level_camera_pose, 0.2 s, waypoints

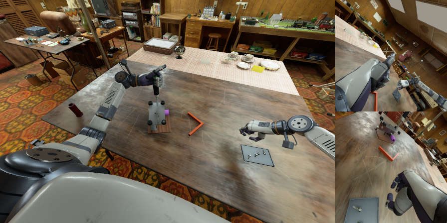R 429 569 305, 0 100 1, -76 0 65, 7, tips 18 32 106, 18 63 108, 6 44 74, -10 41 66, -21 39 60. L -12 343 484, 80 5 -60, -60 5 -80, 0, tips 65 -95 79, 22 -35 62, 5 -31 64, -11 -30 63, -28 -41 73. Base. Head 22 49. Camera 653, 0 76 65, 100 0 0
R607642326500600501424500565007t500500500i500500500m500500500r500500500l500500500 L497586371580505440440505420000t500500500i500500500m500500500r500500500l500500500 B500500500 E500500

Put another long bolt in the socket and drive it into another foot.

R616648322500600500425500567006 L497587371580504440440504420000t499499500i500496497m500496493r499496495l500500498 E499500
